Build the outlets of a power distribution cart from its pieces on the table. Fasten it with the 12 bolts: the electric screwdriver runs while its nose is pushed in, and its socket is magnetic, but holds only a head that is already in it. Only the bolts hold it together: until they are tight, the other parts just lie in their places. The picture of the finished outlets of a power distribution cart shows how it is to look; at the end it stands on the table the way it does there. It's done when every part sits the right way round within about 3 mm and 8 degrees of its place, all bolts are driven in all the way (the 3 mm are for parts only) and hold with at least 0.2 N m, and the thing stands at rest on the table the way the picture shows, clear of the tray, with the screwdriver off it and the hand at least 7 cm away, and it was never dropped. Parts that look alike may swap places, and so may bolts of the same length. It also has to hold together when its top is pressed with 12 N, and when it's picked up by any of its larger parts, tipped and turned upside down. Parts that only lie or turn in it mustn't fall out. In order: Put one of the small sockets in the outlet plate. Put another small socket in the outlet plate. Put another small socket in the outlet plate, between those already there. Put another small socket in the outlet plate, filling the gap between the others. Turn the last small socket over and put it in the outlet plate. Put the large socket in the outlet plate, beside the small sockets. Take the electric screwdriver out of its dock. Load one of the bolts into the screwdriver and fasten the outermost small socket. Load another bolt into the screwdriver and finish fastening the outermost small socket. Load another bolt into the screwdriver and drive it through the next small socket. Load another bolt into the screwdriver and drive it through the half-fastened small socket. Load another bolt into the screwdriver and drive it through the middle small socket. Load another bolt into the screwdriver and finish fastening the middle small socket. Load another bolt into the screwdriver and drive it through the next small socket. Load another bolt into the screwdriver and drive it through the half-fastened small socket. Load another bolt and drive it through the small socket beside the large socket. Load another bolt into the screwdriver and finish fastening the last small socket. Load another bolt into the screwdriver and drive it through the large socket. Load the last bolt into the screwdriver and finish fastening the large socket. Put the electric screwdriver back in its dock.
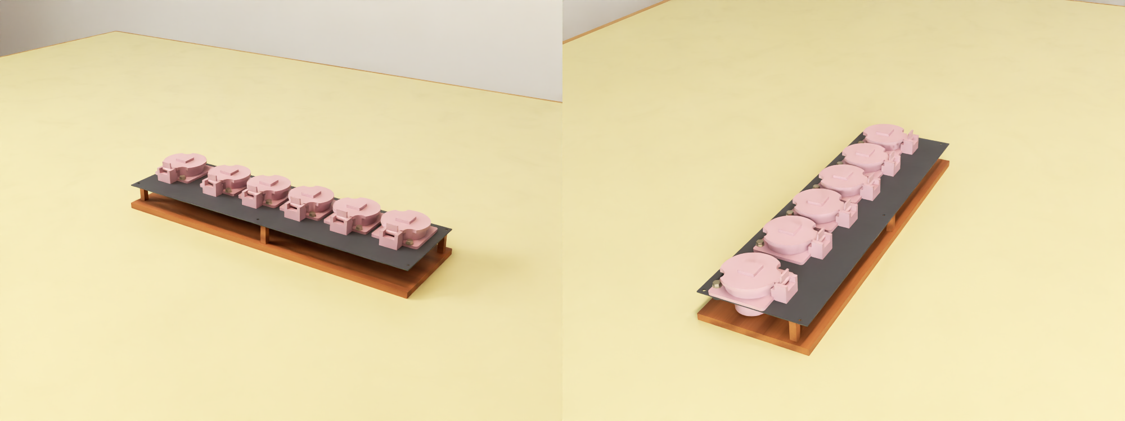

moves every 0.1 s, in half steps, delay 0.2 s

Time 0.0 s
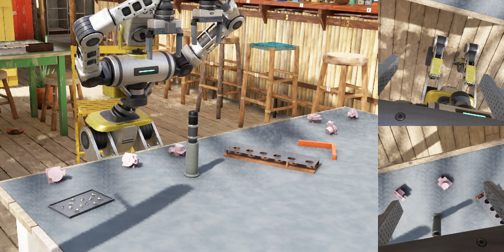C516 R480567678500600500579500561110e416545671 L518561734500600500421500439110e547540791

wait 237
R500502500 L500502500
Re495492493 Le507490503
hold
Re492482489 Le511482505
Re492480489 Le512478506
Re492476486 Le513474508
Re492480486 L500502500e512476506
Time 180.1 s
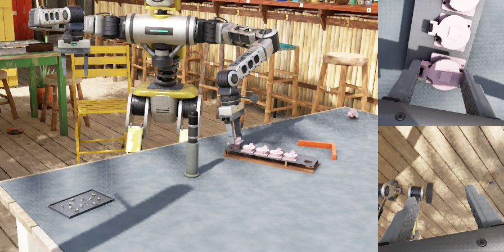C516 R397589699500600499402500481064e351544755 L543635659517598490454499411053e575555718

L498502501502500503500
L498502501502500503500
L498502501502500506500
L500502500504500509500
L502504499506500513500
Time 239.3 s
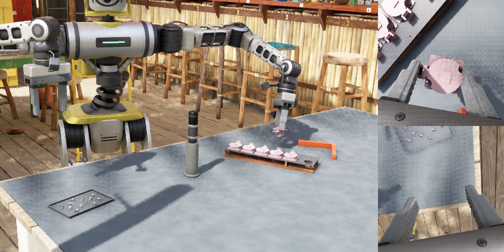C516 R409589569500600500424500435064e342546594 L583628673486596476499524597055e547552738

L510498476495556479500
L511500475497556478500
L511500475497556478500
L511498475498556480500
L513496476499556478500
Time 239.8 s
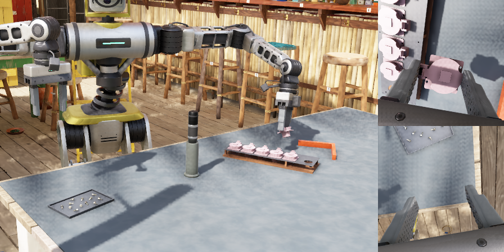C516 R409588569500600500424500435064e342546594 L586626666493597477553523581055e549553735

L510496476499556478500
L510498476501556480500
L511498475501558480500
L511498475502558479500
L513500476503556480500
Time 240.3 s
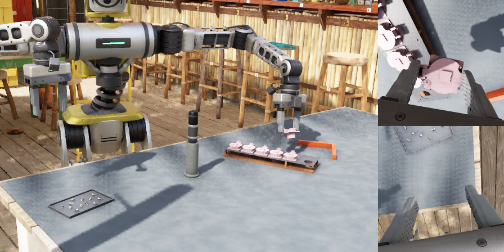C516 R409588569500600500424500435064e342546594 L589626659500598478590509542055e552554730

L511500475503556480500
L511500475505556479500
L511498475505556479500
L510500476506556481500e508496477
L510502476508558480500
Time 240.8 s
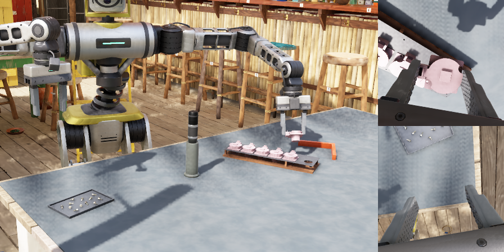C516 R409588569500600500424500435064e342546594 L592626652507597479599490489055e554554725

L510502476508558480500
L511500475509556481500
L512498472509556481500
L510500473511556480500e508496473
L510500473511556480500
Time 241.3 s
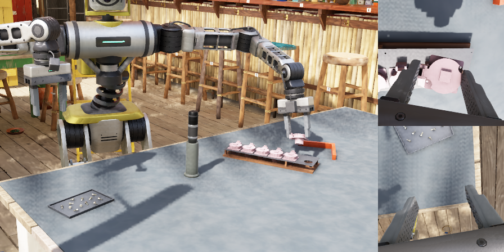C516 R409589569500600500424500435064e342545594 L595626645514597480576477439055e556554718

L510500476512556482500
L508500477514556482500
L511498477513556481500
L511496475513556481500e504496475
Re502508499 L510498476514556482500
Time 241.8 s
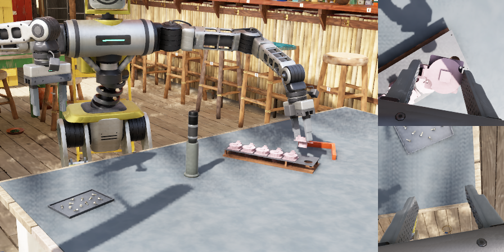C516 R409589569500600500424500435064e342545594 L597626638520596481530476408055e557555712

L510498476516554481500e503498473
Re500506500 L511502477517552483500
L511504477516548484500e503496473
L507514483514542488500
L505516487509528491500
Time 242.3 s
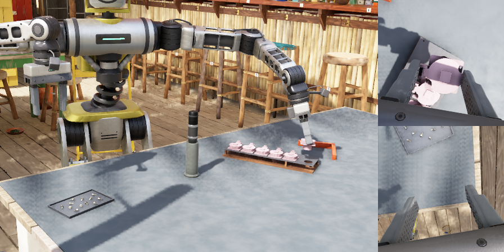C516 R409588569501600500424500435064e342545594 L600625632527595482476489404055e558555705

L502528496507516495500
L502520496
L500512500
L498506501
L500502500
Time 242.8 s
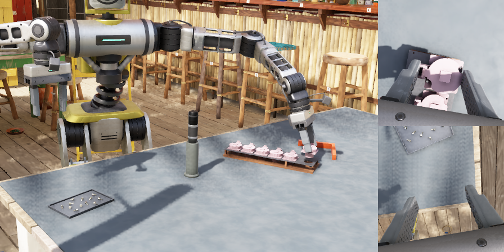C516 R409589569500600500424500435064e342545594 L602631629530594483454499411055e558556700

hold
hold
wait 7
L500500500499500498500
L501502502498500494500
L500506503495500489500
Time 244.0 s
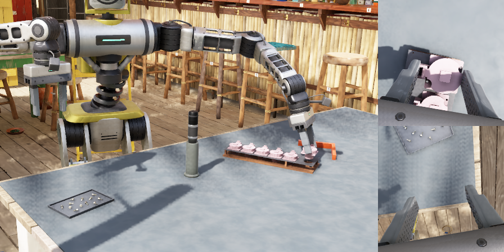C516 R409588569500600500424500435064e342545594 L602631629530594483454499411055e558556700

L498508501492500486500
L498510501492500486500
L500510503492500486500
L498508501492500489500
L497506500494502492500
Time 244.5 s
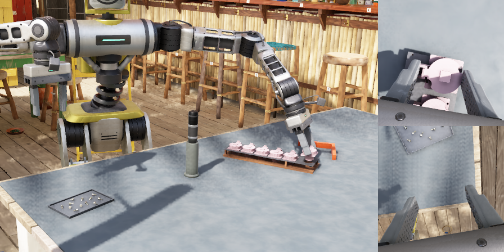C516 R409588569500600500424500435064e342545594 L602633629539590479454499411055e558556704

L498506501
L498506501
L498506501
L498504501
L497504502502500503500
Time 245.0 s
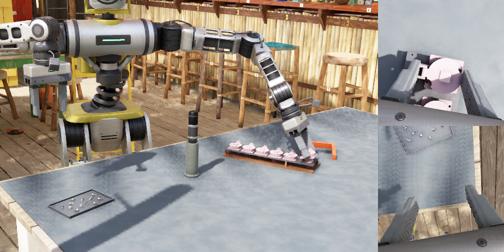C516 R409588569500600500424500435064e342545594 L601635629544586475453498412055e557557706

hold
L501502502502500506500
L501502502505498511500
L503504500508500511500
L502504499508500511500
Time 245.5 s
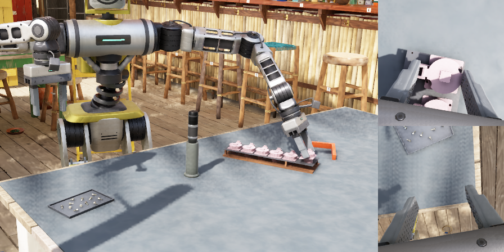C516 R409589569500600500424500435064e342545594 L601635630542587475453498412055e557557705

L500504500505500511500
L500506500505500511500
L500508500504500509500
L500510500505500507500
L500510500
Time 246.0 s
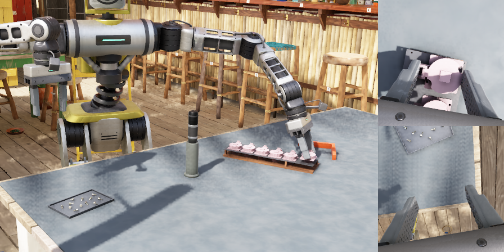C516 R409588569500600500424500435064e342545594 L601636629532593481453498411055e558558701

L500512500501500502500
L500510500
L500510503
L501508502
L501510502
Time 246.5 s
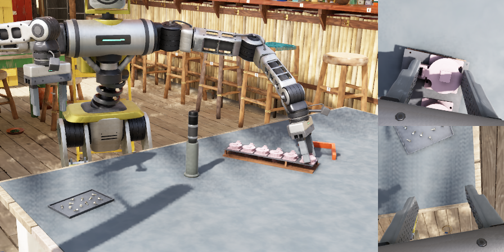C516 R409588569500600500424500435064e342545594 L602639629529594483454498411055e558559699

L500512500
hold
L500502500
hold
hold
